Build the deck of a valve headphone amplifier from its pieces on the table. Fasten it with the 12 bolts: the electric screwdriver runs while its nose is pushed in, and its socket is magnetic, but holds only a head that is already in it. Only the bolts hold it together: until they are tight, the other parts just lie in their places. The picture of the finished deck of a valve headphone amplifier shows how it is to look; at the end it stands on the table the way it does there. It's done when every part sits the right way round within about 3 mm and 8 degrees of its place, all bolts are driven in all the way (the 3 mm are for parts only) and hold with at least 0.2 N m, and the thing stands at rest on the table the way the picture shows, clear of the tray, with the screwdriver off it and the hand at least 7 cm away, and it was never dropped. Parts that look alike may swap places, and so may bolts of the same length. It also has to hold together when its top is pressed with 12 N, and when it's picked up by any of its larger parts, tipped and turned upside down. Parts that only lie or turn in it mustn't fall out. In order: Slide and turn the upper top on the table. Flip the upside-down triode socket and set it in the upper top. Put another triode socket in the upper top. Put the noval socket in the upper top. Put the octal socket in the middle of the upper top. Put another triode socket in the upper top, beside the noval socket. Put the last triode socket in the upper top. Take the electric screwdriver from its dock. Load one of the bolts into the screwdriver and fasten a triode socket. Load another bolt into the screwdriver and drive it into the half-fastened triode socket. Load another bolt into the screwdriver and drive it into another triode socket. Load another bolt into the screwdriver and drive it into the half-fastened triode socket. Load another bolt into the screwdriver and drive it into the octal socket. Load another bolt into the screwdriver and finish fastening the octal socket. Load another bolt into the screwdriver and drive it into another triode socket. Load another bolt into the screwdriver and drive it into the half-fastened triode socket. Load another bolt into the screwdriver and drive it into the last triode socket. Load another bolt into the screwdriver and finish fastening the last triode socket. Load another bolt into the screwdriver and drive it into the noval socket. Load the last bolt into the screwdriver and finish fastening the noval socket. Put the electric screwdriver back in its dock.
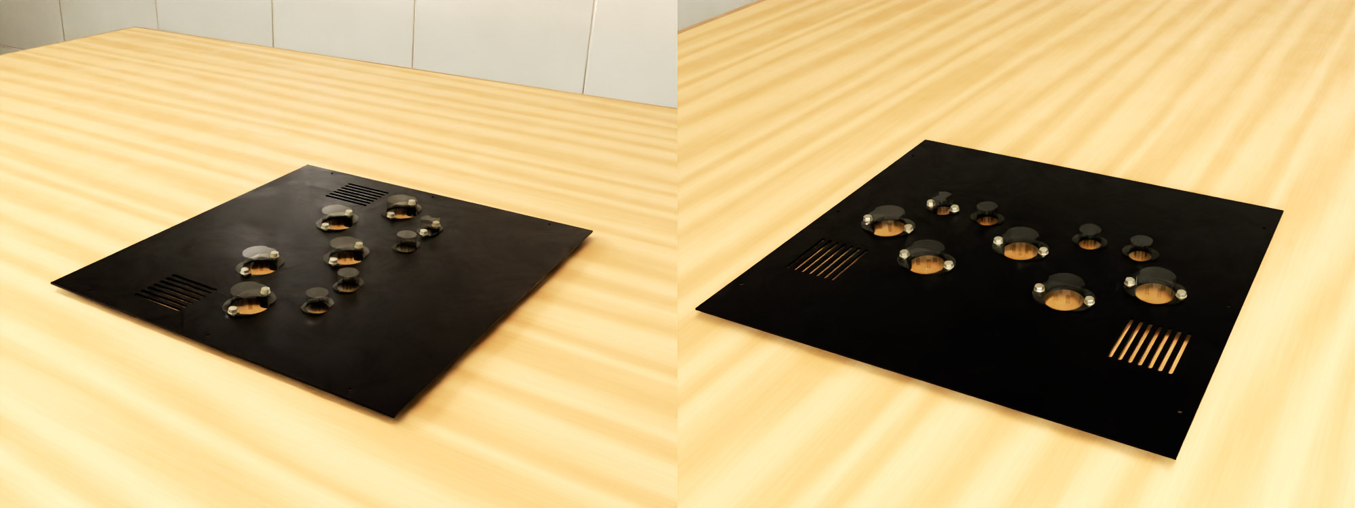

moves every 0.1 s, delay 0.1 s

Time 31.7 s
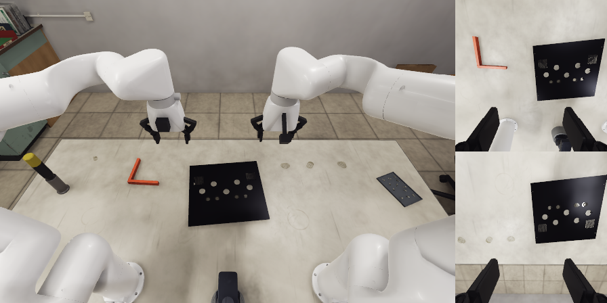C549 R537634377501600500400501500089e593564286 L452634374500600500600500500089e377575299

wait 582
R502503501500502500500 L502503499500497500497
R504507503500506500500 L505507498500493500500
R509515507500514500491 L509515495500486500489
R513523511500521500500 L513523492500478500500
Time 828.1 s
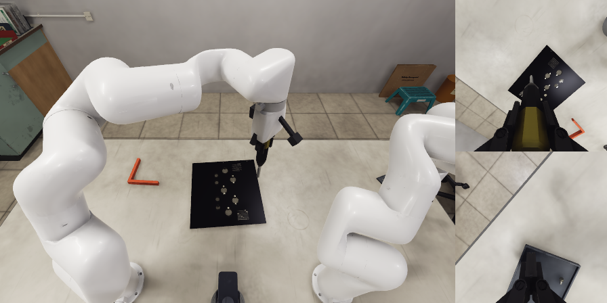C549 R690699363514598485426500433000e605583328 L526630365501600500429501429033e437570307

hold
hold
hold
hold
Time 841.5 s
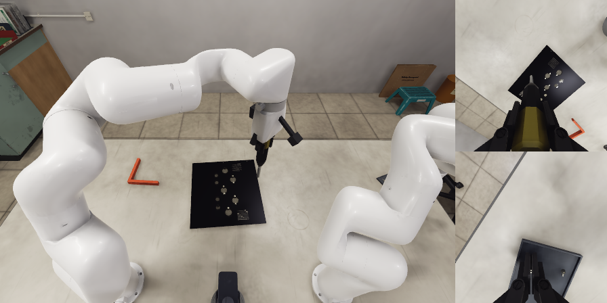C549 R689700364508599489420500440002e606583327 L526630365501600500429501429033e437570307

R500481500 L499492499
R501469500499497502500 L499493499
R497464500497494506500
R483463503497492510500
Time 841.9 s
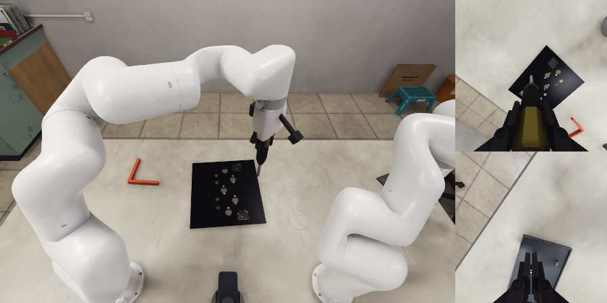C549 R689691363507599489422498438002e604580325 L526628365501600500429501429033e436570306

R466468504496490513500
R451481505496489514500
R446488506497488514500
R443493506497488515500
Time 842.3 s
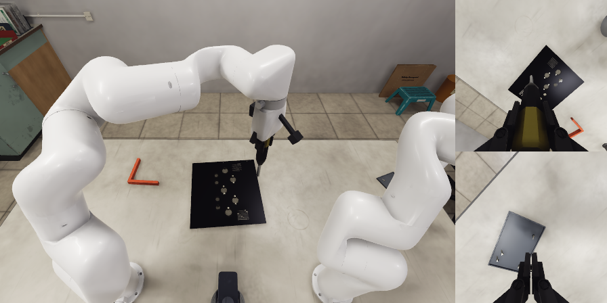C549 R675680365493599484432484428002e601575319 L526628365501600500429501429033e436570306

R443493507498488515500
R441493508499488515500
R442494505499489515500
R441494505500489516500
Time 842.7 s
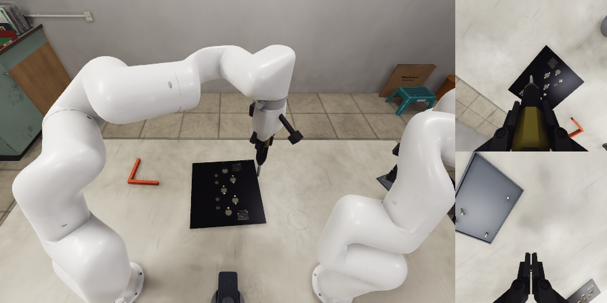C549 R652677367477595480449471419002e597572315 L526628365501600500429501429033e436570306

R443494504500489516500
R446494505501490515500
R443495505501490515500
R440496506502489516500
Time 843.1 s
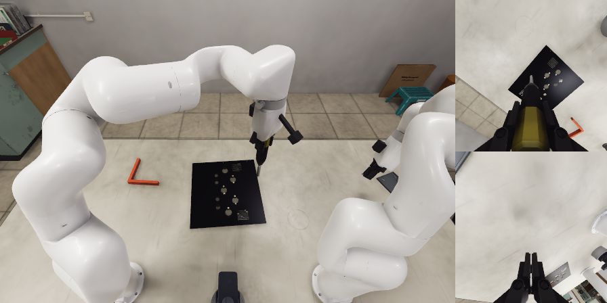C549 R629674369461589476469463412002e594570312 L526628365501600500429501429033e436570306

R444498505503490516500
R441500506503491516500
R443500506503491515500
R443501505504491516500
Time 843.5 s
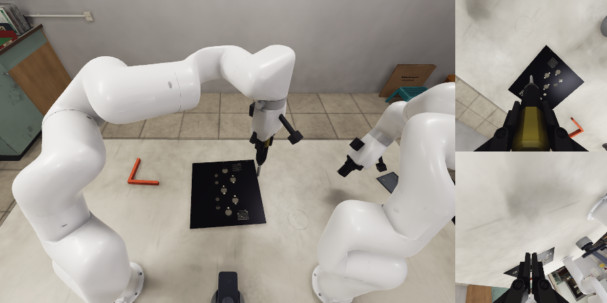C549 R605674372446580473490462408002e591569311 L526628365501600500429501429033e436570306

R444502503505492516500
R442503504505493516500
R444503505505493516500
R445503504506493516500
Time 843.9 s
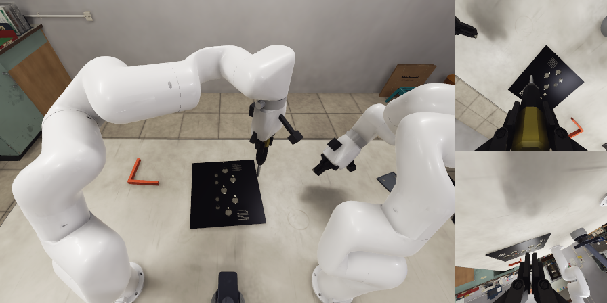C549 R582674373433568470509468406002e589570312 L526628365501600500429501429033e436570306

R444503503506494516500
R444502505507495515500
R443503506507495516500
R443502506507495516500
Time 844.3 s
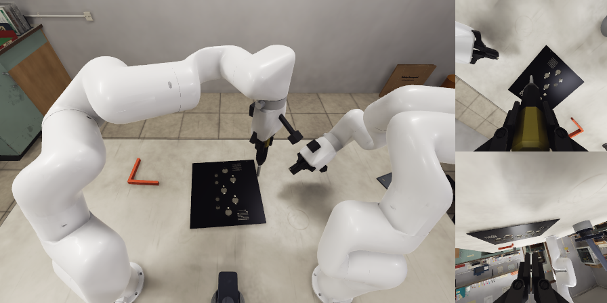C549 R559675375423555469524480405002e587571316 L526628365501600500429501429033e436570306

R445502505507496516500
R448502502507497515500
R453503498507497513500
R465502496505499509500
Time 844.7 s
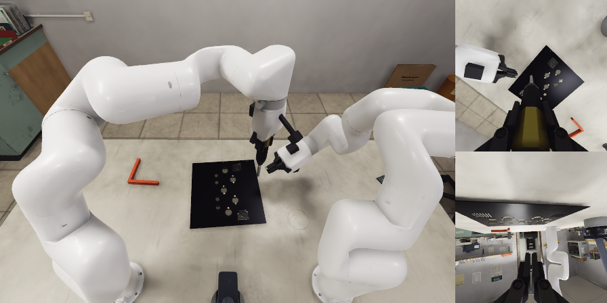C549 R537676376414540467533495406002e585574322 L526628365501600500429501429033e436570306

R476500495
R486499496
R495499499
hold
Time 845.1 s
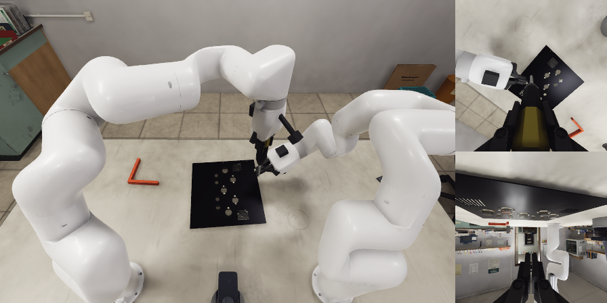C549 R527676374412536468534500406002e583575323 L526628365501600500429501429033e436570306

hold
hold
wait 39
R500500498 L500498500500499500500
R502500492 L500499500500494500500
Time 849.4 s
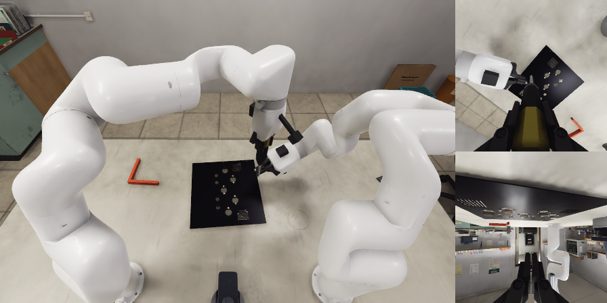C549 R528676375412536468534500406002e583575323 L526628365501600500429501429033e436570306

R503500485 L500499500500489500500
R504500482 L499499500500485501500
R503500483 L500499501500484500500
R503499488 L500499500500484500500
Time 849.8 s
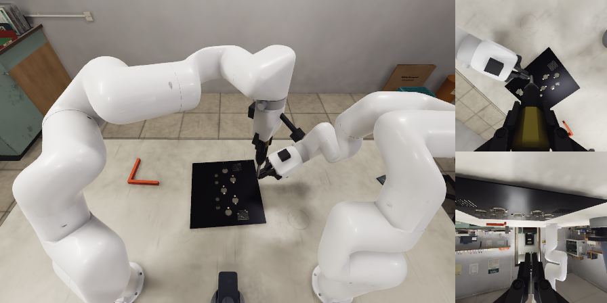C549 R529676369412536469534500406002e583573320 L526628365501600500442501419033e437570306

R502499493 L500499500500484500500
R501498498 L500498499501485500500
L500498500501487500500
L500499500500492500500
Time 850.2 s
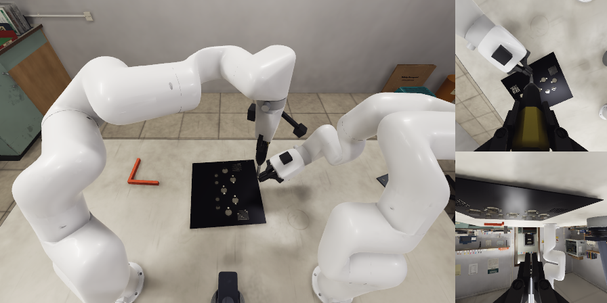C549 R530676366412536469534500406002e583571318 L526628365501600501461501408033e437569306

hold
hold
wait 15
R499499500
hold
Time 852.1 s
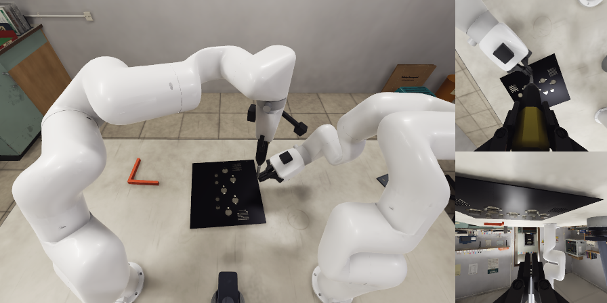C549 R530676366412536468534500406002e583571317 L526628365501600501466501406033e437569306

R499499500
hold
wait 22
R500499500
R500497500
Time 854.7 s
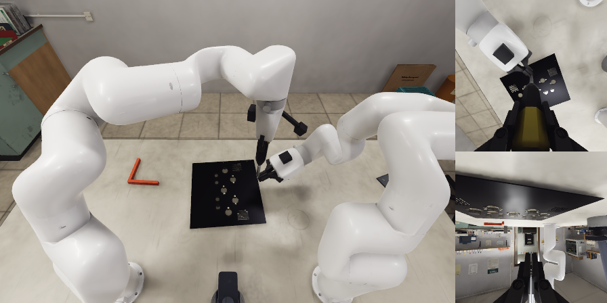C549 R529675366412536468534500406002e583571317 L526628365501600501466501406033e437569306

R500496500
R500497500
hold
hold
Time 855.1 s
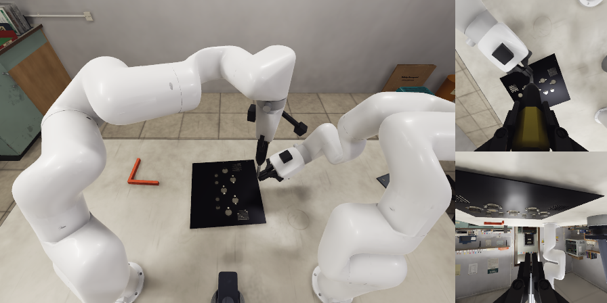C549 R529674366412536468534500406002e583571316 L526628365501600501466501406033e437569306

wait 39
R500501500500500500514
hold
hold
R503501501
R507503503500500500496
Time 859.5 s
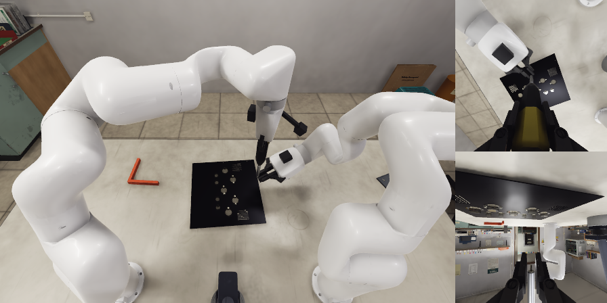C549 R529674366412536468534500406017e583571317 L526628365501600501466501406033e437569306

R507505505499500497500 L497501497
R502505506497500494500 L493504493
R487507506495500488500 L485510485
R471511505492500481500 L477516478
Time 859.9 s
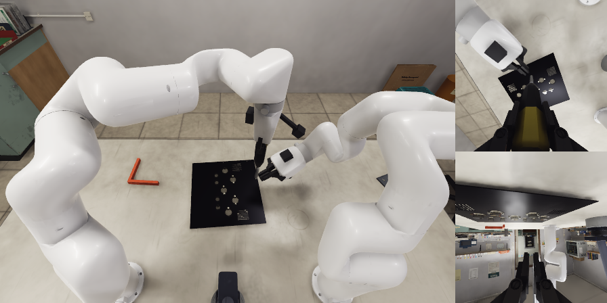C549 R531676368414540468533495406007e583572318 L524629364501600501466501406033e436569304

R457514503490499476500 L472521472
R456516501489501473500 L472523470
R454517499489501472500 L471524471
R452515498491502473500 L471525471
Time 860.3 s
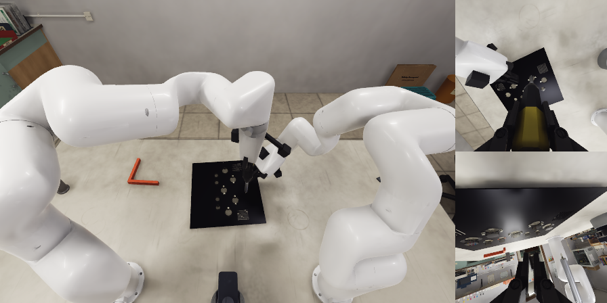C549 R515682369432561460528471408007e576572318 L513638352501600501465501406033e427564292

R453515497492502474500 L472522474
R456514497494503476500 L474518475
R465514498495503481500 L480514482
R479515499497502488500 L487513488
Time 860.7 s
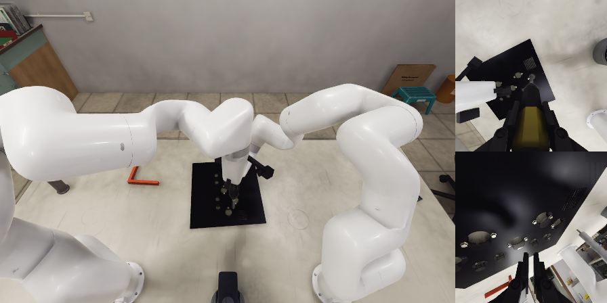C549 R496688368455576454512454412007e565576322 L502648342501600501466501406033e419563279

R493514501499501493500 L493511494
R497509500 L497509497
R498505500 L499507499
R500505500 L500507500
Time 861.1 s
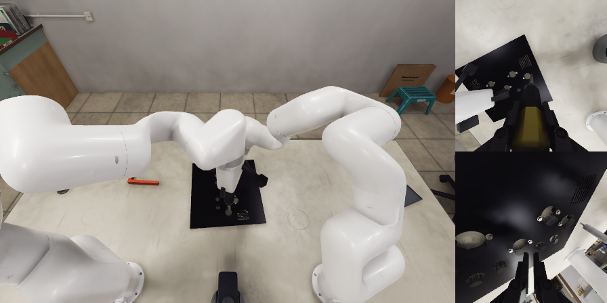C549 R493693369461579453506451413007e560579325 L499652339501600501466501406033e417563276

R500505499 L500506500
R500504499 L500504501
R500505498 L500502501
R501506498
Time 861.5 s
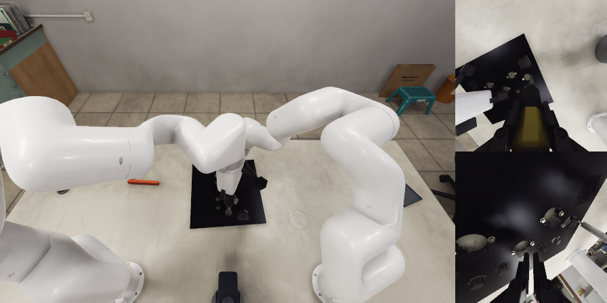C549 R493694369461579453506452413006e560580325 L499655339501600501465501406033e418563276

R501507497
R501509496499500500500 L501498500
hold
hold
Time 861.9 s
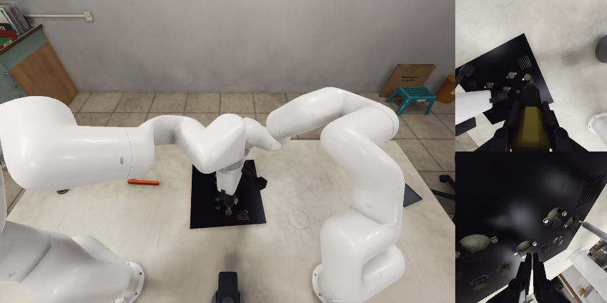C549 R493695370460579454506452412005e559580326 L499655339501600501466501406033e418563277

hold
hold
hold
hold
hold
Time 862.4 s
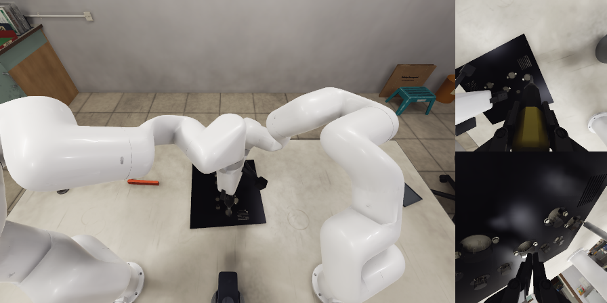C549 R493695370460579454506452412005e559580326 L499655339501600501466501406033e418563277

hold
hold
hold
hold
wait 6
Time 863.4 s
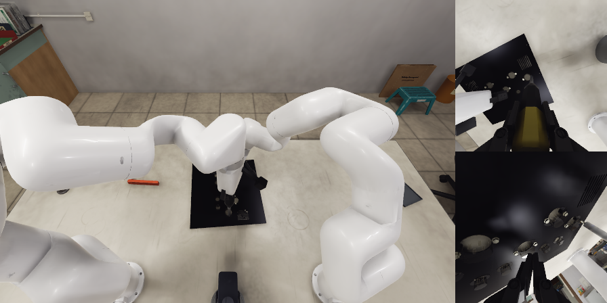C549 R493695370460579454506452412005e559580326 L499655339501600501466501406033e418563277

hold
hold
hold
hold
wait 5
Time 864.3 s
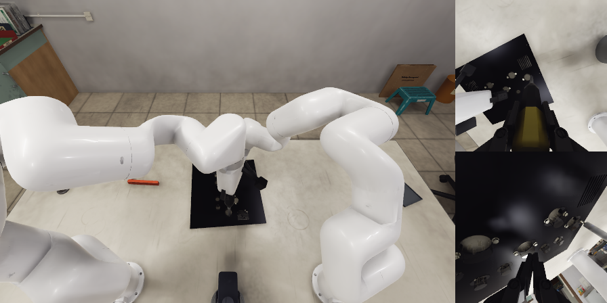C549 R493695370460579454506452412005e559580326 L499655339501600501466501406033e418563277

hold
hold
hold
hold
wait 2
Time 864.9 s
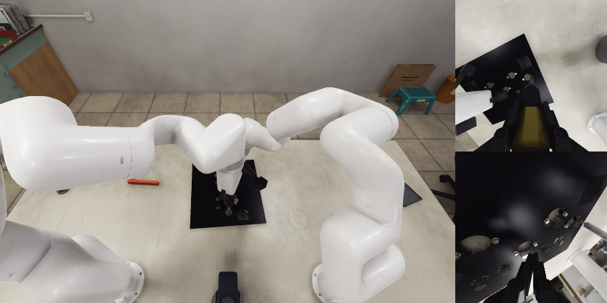C549 R493695370460579454506452412005e559580326 L499655339501600501466501406033e418563277

hold
hold
hold
hold
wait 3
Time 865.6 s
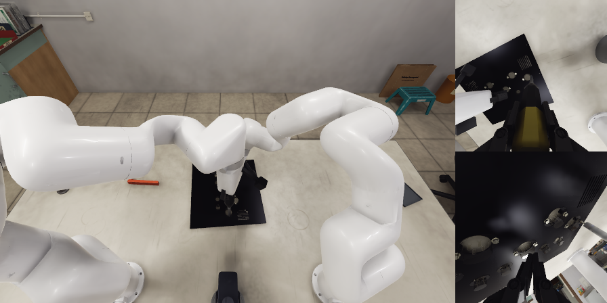C549 R493695370460579454506452412005e559580326 L499655339501600501466501406033e418563277

hold
hold
hold
hold
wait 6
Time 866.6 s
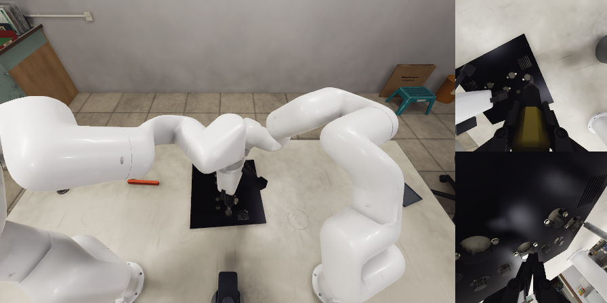C549 R493695370460579454506452412005e559580326 L499655339501600501466501406033e418563277

L499500500
L499502500
L499503500
hold
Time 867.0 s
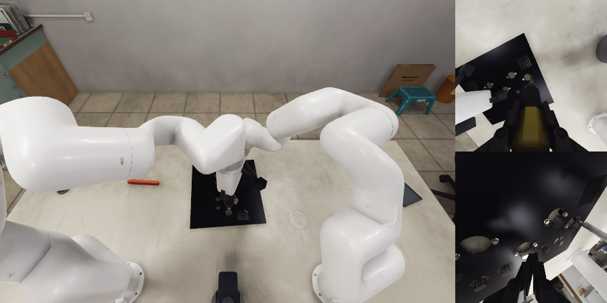C549 R493695369460579454506452412005e559580326 L499656339501600501466501406033e418563277

hold
hold
hold
hold
hold
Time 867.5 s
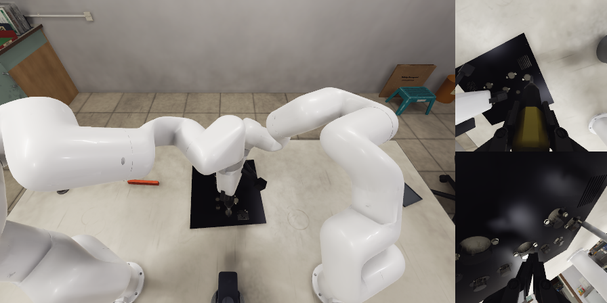C549 R493695369460579454506452412005e559580326 L499656339501600501466501406033e418563277

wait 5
R501506495
L500500500
L500501500
hold
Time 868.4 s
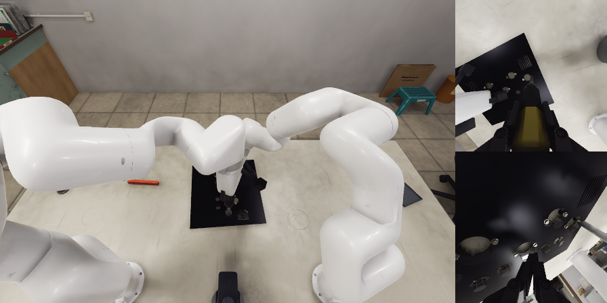C549 R493695369460579454506452412005e559580326 L499656339501600501466501406033e418563277

hold
hold
hold
hold
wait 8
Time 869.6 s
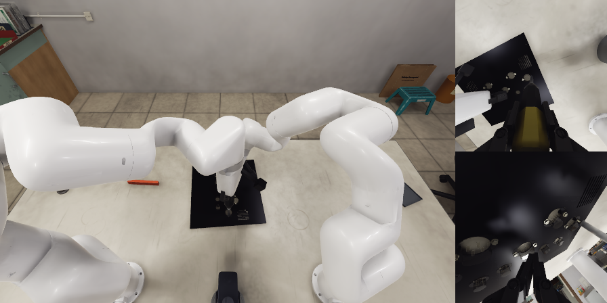C549 R493695369460579454506452413005e559580326 L499657339501600501466501406033e418563277

hold
hold
L500500500
L500501500
L500503500
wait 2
